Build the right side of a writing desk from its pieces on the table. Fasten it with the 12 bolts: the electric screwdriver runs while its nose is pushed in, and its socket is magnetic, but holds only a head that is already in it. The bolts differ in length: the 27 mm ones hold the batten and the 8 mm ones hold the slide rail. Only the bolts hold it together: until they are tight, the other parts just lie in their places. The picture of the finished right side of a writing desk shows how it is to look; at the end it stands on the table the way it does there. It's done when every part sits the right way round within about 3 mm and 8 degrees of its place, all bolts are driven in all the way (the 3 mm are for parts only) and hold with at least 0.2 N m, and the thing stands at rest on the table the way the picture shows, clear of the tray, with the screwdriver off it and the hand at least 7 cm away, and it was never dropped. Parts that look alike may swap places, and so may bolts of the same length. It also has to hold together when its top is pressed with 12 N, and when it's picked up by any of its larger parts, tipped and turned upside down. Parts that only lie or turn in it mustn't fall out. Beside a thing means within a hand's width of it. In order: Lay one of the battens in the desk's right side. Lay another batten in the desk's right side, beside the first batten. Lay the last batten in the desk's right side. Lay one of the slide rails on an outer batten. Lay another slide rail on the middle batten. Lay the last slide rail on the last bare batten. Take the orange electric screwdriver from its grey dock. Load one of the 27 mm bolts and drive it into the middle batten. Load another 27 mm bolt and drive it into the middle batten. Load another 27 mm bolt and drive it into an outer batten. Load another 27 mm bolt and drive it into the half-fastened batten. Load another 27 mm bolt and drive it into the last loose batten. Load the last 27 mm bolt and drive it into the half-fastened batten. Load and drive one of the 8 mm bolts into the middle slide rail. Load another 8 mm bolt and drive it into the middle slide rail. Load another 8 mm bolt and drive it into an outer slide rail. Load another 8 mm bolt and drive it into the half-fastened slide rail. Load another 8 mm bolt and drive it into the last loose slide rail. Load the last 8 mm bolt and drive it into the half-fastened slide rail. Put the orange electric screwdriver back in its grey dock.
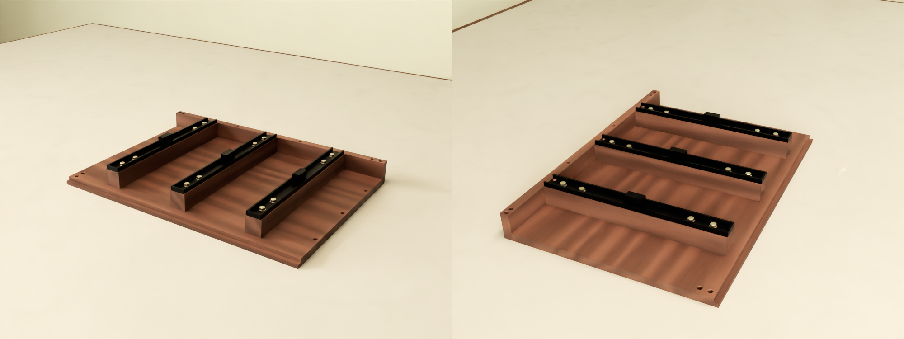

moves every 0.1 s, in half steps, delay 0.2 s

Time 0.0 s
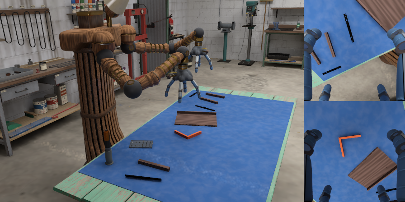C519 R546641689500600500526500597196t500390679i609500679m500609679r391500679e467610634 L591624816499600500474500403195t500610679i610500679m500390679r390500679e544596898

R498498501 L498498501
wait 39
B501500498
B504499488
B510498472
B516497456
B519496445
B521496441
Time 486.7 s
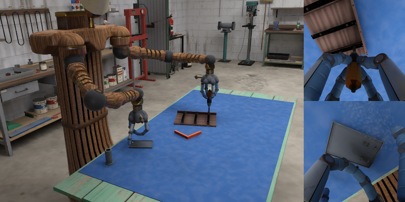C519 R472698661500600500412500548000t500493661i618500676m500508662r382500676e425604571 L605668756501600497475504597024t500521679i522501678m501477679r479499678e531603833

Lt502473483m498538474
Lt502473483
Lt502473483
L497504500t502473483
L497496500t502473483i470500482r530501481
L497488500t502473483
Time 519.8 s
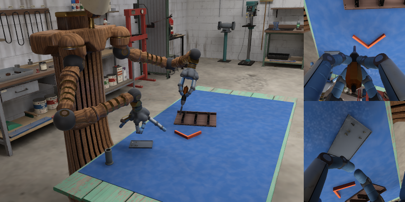C519 R479685654512594533527465590005t500488663i646500657m500513663r355500658e387627569 L552645707473591468581539544024t500521679i522500678m500477679r479500678e534614821

R480506516478424488500 L542496540530428500500t504473483r528499482
R480508516479422492500e567444493 L541496538527426497500t504473483e508462503
R481506515480422494500 L538494538524424494500t504473483
R480504513482422495500 L534504537520430489500t504473483e507448510
R478504512482422498500 L531526534517438489500t504473483e504450513
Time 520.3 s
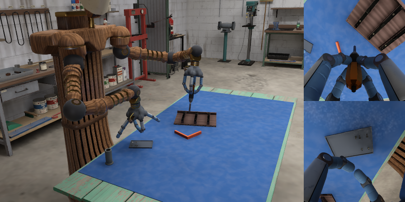C519 R473688658506598516446489584005t500488663i646500657m500513663r355500658e403612566 L567644720490598485522516596024t500521679i521500678m499477679r478500679e536603824

R480516513483426499500 L520534525512456492500t504473483
R484534515486434502500 L507532510504480496500t504473483i469501480
R488542511490456504500 L499520501t504473483
R494538503496482501500 Lt504473483
R497524500 L494496497t504473483m501539473
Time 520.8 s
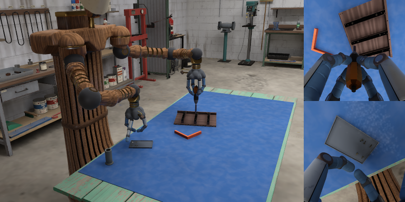C519 R468693662501600502404500527005t500488663i646500657m500513663r355500658e422600569 L574651728501600497475503597024t500521679i521500678m499477679r478500679e536596827

R496508498 Lt504473483
R497500500500500500500 Lt504473483
Lt504473483
Lt504473483
Lt504473483
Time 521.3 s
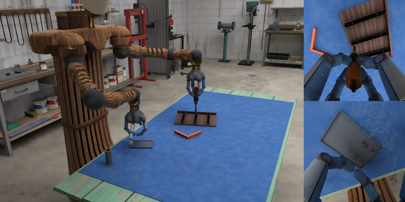C519 R467698662500600500402500519005t500488663i646500657m500513663r355500658e425602570 L574652728501600497475503597024t500521679i521500678m500477679r479500678e536597827

Lt504473483
Lt504473483i469501481
Lt504473483
Lt504473483
Lt504473483
Lt504473483
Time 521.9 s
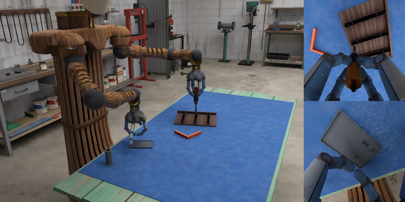C519 R467698662500600500402500519005t500488663i646500657m500513663r355500658e425602571 L574652728501600497475503597024t500521679i522500678m500477679r479500678e536597827

Lt504473483
Lt504473483i469501480
Lt504473483
Lt504473483
Lt504473483
Lt504473483
Lt504473483
Lt504473483
Lt504473483
L496504498t504473483e504498496
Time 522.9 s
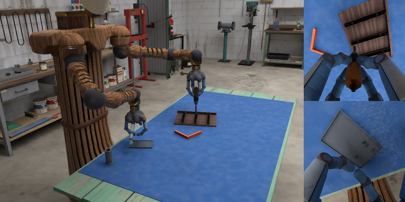C519 R467698662500600500402500519005t500488663i646500657m500513663r355500658e425602571 L574653728501600497475503597024t500521679i522500678m500477679r479500678e536597827

L496520496t504473483
L496532496t504473483
L497538494t504473483
L496536496t504473483
L497526497t504473483
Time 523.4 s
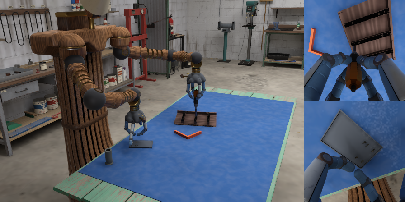C519 R468698662500600500402500519005t500488663i646500657m500513663r355500658e425603570 L574657727501600497475503597024t500521679i522500678m500477679r479499678e536599826

L497514500t504473483
Lt504473483
Lt504473483i469500480
Lt504473483
Lt504473483
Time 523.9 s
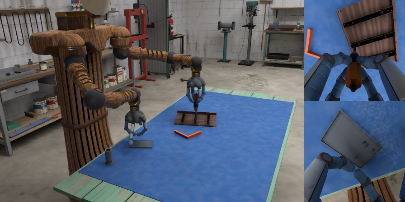C519 R467698662500600500402500519005t500488663i646500657m500513663r355500658e425603570 L574664727501600497475503597024t500521679i522500678m500477679r479499678e535603826

Lt504473483
Lt504473483
Lt504473483
L494496500t504473483r528500482
L493496501t504473483
L493498501t504473483
L496500501t504473483
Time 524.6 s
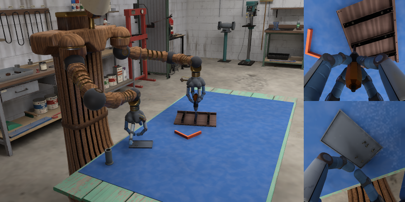C519 R467698662500600500402500519005t500488663i646500657m500513663r355500658e425603570 L574664727501600497475503597024t500521679i522500678m500477679r479500678e535603826

L497502500t504473483
L497504500t504473483e502496496
Lt504473483
L497504500t504473483
Lt504473483
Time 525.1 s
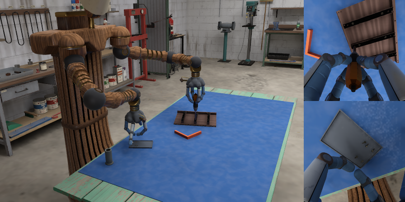C519 R467698662500600500402500519005t500488663i646500657m500513663r355500658e425602570 L574665727501600497475503597024t500521679i522500678m500477679r479499678e535603827

Lt504473483
Lt504473483m500539473
Lt504473483
Lt504473483
Lt504473483
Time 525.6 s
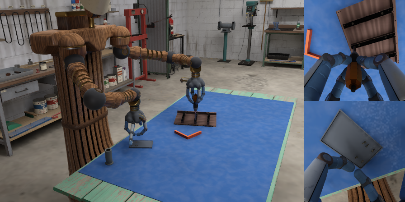C519 R467698662500600500402500519005t500488663i646500657m500513663r355500658e425602571 L574665727501600497475503597024t500521679i522500678m500477679r479500678e535603827

L497500500t504473483
L497502500t504473483
Lt504473483
L496502498t504473483
Lt504473483
L499502499t504473483
Lt504473483
L497502500t504473483e498522491
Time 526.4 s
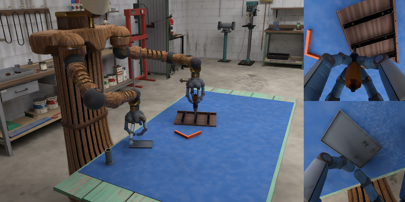C519 R467698662500600500402500519005t500488663i646500657m500513663r355500658e425602571 L573666727501600497475503597024t500520679i522500678m500477679r479499678e535603827

L497504500t504473483
Lt504473483
L497504500t504473483
Lt504473483
Lt504473483
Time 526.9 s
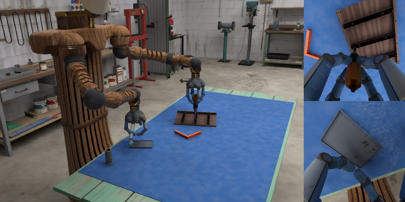C519 R467698662500600500402500519005t500488663i646500657m500513663r355500658e425602571 L574666727501600497475503597024t500520679i522500678m500476679r479499678e534606826

L499504499t504473483
Lt504473483
L497504500t504473483
L497504500t504473483
Lt504473483
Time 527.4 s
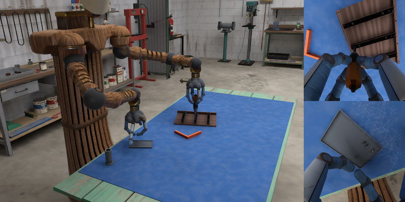C519 R467698662500600500402500519005t500488663i646500657m500513663r355500658e425602571 L574666727501600497475503597024t500520679i522500678m500476679r479499678e534606826

L497506500t504473483
Lt504474483
Lt504474483
Lt504473483
Lt504474484r528500483
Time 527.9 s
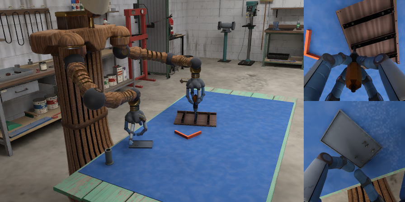C519 R467698662500600500402500519005t500488663i646500657m500513663r355500658e425602571 L574667727501600497475503597024t500520679i522500678m500477679r479500678e534606826

Lt504474483
Lt504474483
R499504499501498501500 Lt504474483
R499516499501496507500 Lt504474483
R499530499502494514500 L499506499t504474483
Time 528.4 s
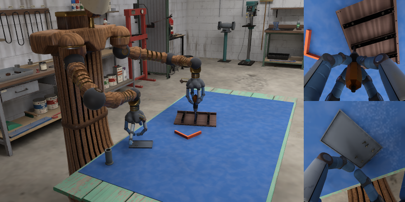C519 R467698662500600500402500519005t500488663i646500657m500513663r355500658e425602571 L574667727501600497475503597024t500520679i521500678m500477679r479500678e534606826

R499544499503492519500 L499506499t504474483
R499546499503492519500 Lt504474484
R499532499 Lt504474484
R500518497500500503500 Lt504474484
R499512499500500500500 Lt504474484
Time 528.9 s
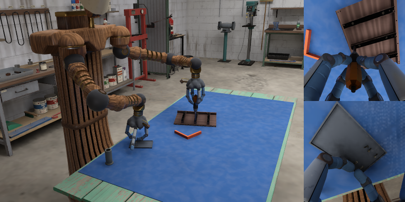C519 R467706662488599502402488513005t500488663i646500657m500513663r355500658e429605573 L574667727501600497475503597024t500521679i521500678m500477679r479500678e534606826

R499510499 Lt504474484
L497506500t504474484
Rt500497503 Lt504474484
Rt500502503m500495500 Lt504474484
Lt504474484
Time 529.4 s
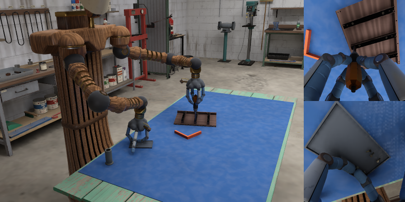C519 R467711661485599502402485512004t500489660i646500657m500512663r355500658e429607574 L574667727501600497475503597024t500521679i521500678m500477679r479500678e534607826

Rt500502502m500495500 Lt504474484
Rt500498502m500499500 Lt504474484
Rt500501500i498500502m500496497r502500502 L497506500t503474484i472508481m509539473r530493482
Rt500502499i494500505m500494496r508500506 Lt503474484i473510482m512539474r531491482
Ri492500506 Lt503474484i473507483
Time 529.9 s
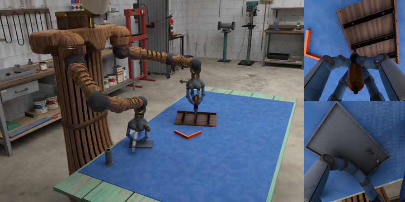C519 R467710661485599502402485512000t500492661i646500657m500509663r355500658e429607574 L574667727502600497474503597024t500520679i518494677m490477679r476505679e534607826

Ri492500506m500495497r508500506 Lt503474484i473504484r529496482
Ri492500506r508500506 Lt503474483r528498482
Ri492500505r508500505 Lt503474484i472502483r528499483
Ri492500505r508500505 Lt503474484
Ri492500505r508500505 Lt503474484m501539473
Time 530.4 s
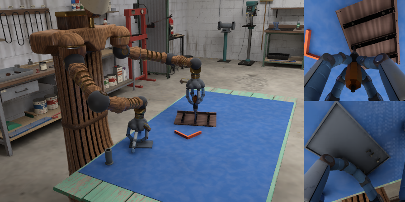C519 R467711661485599502402485512000t500493661i636500665m500508662r365500666e429607574 L574667727501600497475503597024t500521679i522501678m501477679r479499678e534607826

Rr508500505 Lt503474484i471502482
R496502498r508500505 Lt503474484
R496494498m500495496 Lt503474484
R497480500499500496500i493500505r508500505 Lt503474484
R498462504498500486500i493500504r508500505 Lt503474484i471501483
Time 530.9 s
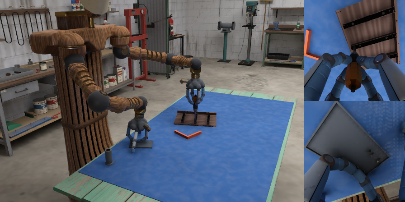C519 R467710661485599502402485512000t500492661i633500667m500508663r367500668e429607574 L574667727501600497475503597024t500521679i522500678m501477679r479499678e534607826

R497448506498500480500i493500504r508500504 Lt503474484m500539473r528500483
R498450504498500483500i493500504r507500504 Lt503474484
R498464504499500487500 Lt503474484i471501482
R500482503499500493500i496500503r502500501 Lt503474484i470501482
Lt503474484
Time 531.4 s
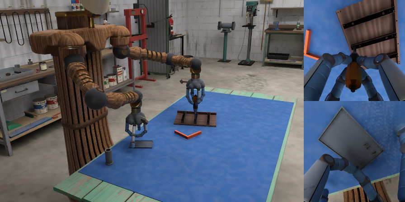C519 R468700662497600501401497512000t500492661i623500673m500508662r380500675e427602571 L573667727501600497475503597024t500521679i522500678m500477679r479499678e534607826

Ri498500501 Lt503474484
R497500500 Lt503474484i471501482
Lt503474484
Lt503474484i470501482
Lt503474484
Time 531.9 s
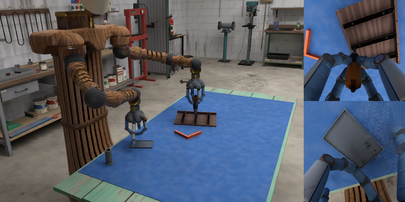C519 R468698662500600500401500512000t500492661i618500676m500508662r382500676e426601571 L574667727501600497475503597024t500521679i522500678m500477679r479499678e534607826

Lt503474484
Lt503474484i471501482
Lt503474484
Lt503474484
Lt503474484i470501481
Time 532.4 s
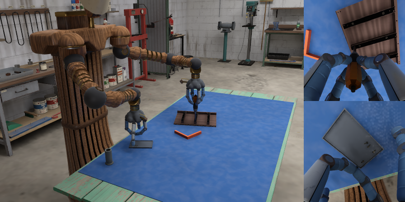C519 R468698662500600500401500512000t500492661i618500676m500508662r382500676e426601571 L574667727501600497475503597024t500521679i522500678m500477679r479499678e534607826

Lt503474484
Lt503474484i471501482
Lt503474484
Lt503474484
Lt503474484
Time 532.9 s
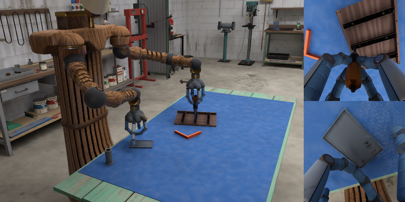C519 R468698662500600500401500512000t500492661i618500676m500508662r382500676e426601571 L574667727501600497475503597024t500521679i522500678m500477679r479499678e534607826

Lt503474484i470501482m500539473r528500483
Lt503474484
Lt503474484
L499498499t503474484i470501481
L497490497t503474484
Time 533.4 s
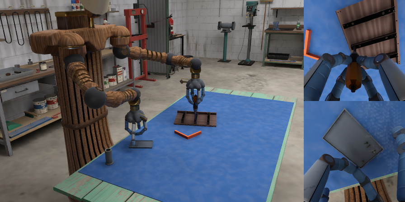C519 R468698662500600500401500512000t500492661i618500676m500508662r382500676e426601571 L574667727501600497475503597024t500521679i521500678m500477679r479500678e534607826

L497490497t503474484
L499494499t503474484i469501480
L499498501t503474484
L496502501t503474484
L496506501t503474484
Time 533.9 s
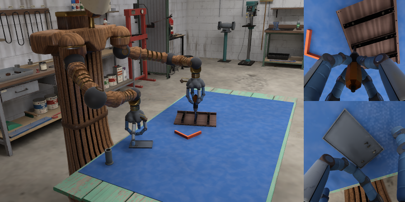C519 R468698662500600500401500512000t500492661i618500676m500508662r382500676e426601571 L574666727501600497475503597025t500521679i521500678m499477679r478500678e535606826

L497508500t503474484
L497508500t503474484
Lt503474484i469502480m502539473
Lt503474484i471507481m508539473r530494482
Lt503474484i473510482m512539473r531491482
